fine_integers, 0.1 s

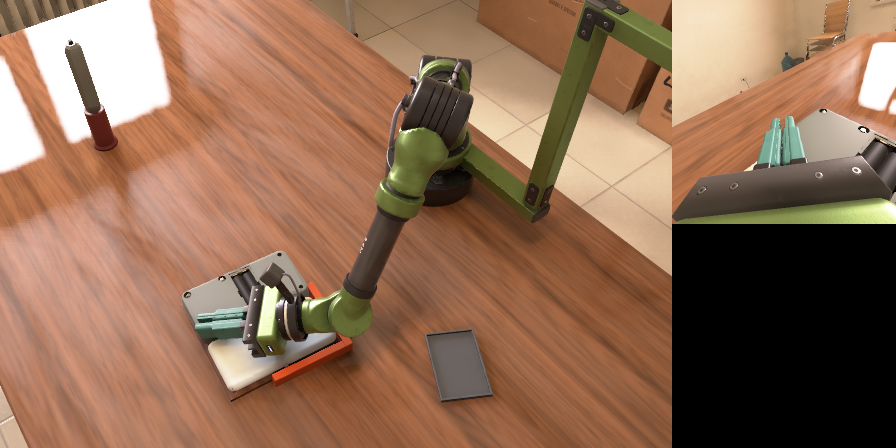R 521 76 51, 74 -62 -26, -65 -76 0, 6. Camera 687 625 912, -39 -52 -76, -80 59 0
52094,7646,5060,20694,-7546,15915,606

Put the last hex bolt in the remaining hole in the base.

52174,7586,4859,20691,-7538,15919,0
